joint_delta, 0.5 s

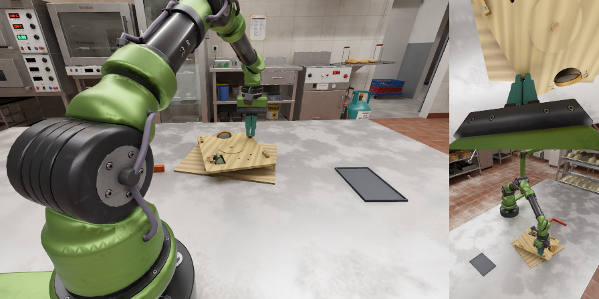R joints 24 52 -2 64 -19 75 -42, 503 -231 60, 1 0 -100, 8 100 0, 6. Camera -174 -122 314, 90 -2 -43, -3 -100 -1

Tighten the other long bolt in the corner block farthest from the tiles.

R444512401490581516908499
